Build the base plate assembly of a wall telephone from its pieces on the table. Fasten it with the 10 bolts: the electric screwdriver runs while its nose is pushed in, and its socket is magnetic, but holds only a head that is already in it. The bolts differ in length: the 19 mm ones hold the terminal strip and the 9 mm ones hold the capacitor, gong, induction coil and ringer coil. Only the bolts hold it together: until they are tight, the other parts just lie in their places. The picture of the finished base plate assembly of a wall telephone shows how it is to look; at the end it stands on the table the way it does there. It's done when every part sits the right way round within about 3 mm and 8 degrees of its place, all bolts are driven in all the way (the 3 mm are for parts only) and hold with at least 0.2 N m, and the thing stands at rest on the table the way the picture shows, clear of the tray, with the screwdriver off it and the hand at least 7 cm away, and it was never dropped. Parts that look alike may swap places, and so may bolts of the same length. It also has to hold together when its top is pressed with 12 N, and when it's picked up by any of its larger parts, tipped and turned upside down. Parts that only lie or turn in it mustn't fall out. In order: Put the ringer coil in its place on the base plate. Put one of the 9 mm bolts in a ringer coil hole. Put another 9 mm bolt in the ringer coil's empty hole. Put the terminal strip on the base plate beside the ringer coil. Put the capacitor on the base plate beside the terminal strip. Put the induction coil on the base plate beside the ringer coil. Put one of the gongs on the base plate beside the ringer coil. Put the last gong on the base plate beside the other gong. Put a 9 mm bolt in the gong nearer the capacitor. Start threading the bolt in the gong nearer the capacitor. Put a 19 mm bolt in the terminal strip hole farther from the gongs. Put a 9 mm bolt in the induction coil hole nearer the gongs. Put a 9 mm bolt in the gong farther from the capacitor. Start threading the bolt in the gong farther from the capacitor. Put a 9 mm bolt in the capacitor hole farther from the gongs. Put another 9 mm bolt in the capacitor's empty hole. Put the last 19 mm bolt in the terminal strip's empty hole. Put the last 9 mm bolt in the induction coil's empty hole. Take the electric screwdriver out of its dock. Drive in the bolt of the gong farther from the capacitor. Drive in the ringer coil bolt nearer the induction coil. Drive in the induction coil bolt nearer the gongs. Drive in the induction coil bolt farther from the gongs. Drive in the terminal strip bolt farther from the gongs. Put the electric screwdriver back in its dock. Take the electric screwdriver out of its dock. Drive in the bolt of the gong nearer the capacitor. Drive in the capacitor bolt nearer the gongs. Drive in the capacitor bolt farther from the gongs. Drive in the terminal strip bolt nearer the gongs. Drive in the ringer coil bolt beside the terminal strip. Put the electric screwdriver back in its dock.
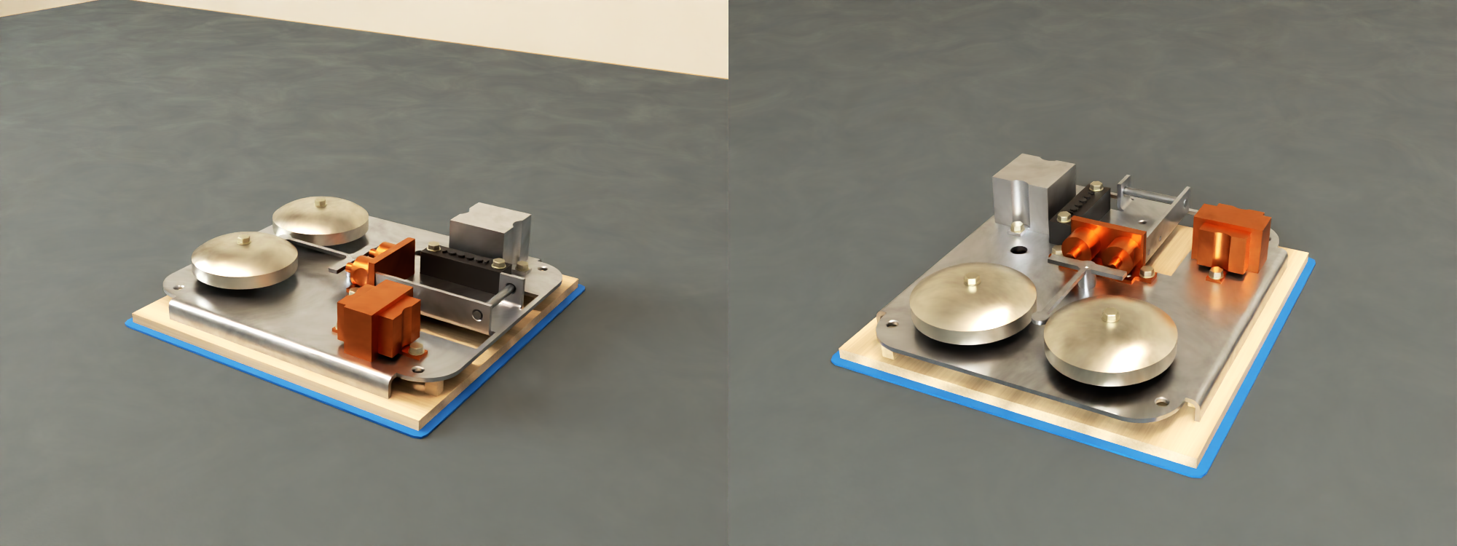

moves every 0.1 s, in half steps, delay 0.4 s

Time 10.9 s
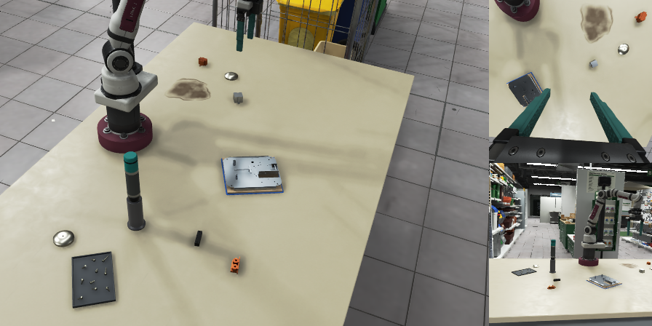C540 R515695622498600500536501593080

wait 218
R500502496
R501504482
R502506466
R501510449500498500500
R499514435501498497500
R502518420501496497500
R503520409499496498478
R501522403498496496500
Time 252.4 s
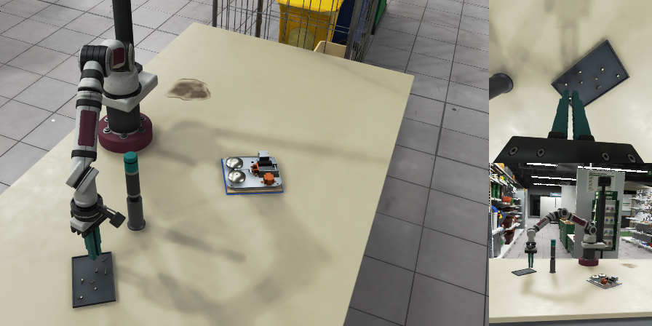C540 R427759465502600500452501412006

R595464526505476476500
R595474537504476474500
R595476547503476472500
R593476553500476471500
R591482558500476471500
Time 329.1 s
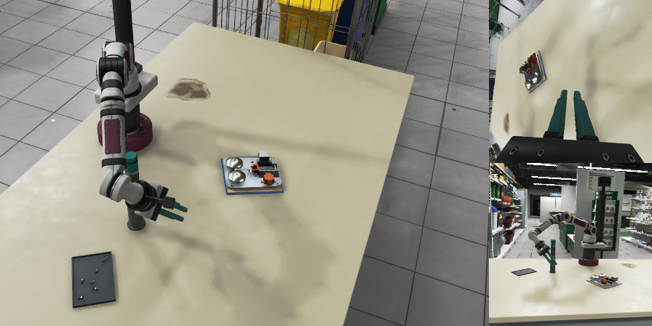C540 R477745487553574541467563429013

R445494459497526528500
R447494460497526528500
R448490462499526527500
R447490464498528525500
R447494464495528524500
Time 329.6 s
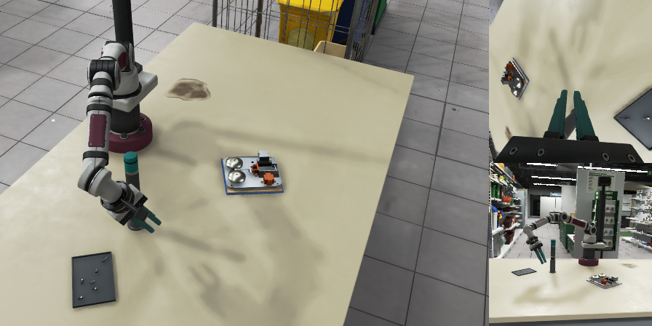C540 R461744475541586530436551442013

R450498467495528524500
R454500470495528524500
R455504472495528524500
R454510475497528523500
R458520479496528521500
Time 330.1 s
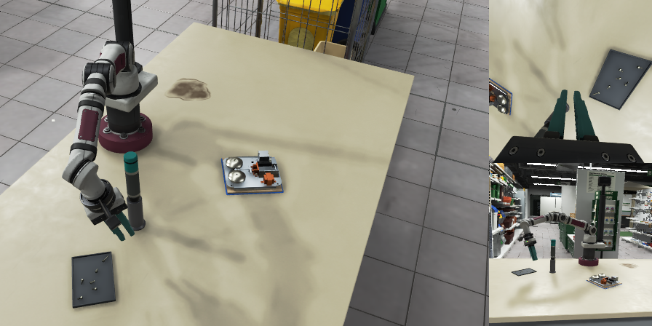C540 R446742465526595519413532461013

R461532482494528522500
R467546484496526519500
R475560489496520515500
R483564492498510510500
R494558496498504505500
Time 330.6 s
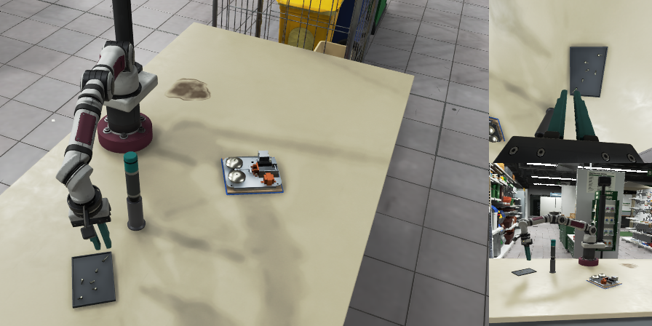C540 R434745458510599511402511486013

R499546498
R502530499
R500518500
hold
hold
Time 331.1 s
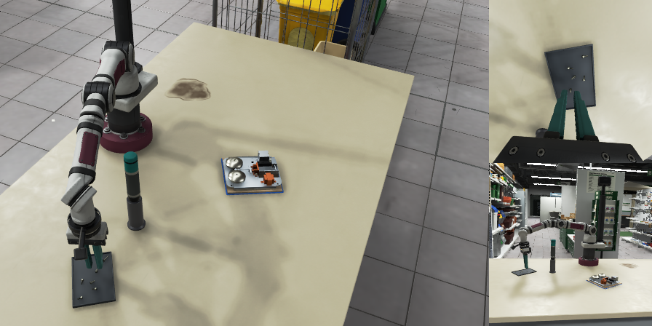C540 R429761456501600508400501499013

hold
hold
hold
hold
hold
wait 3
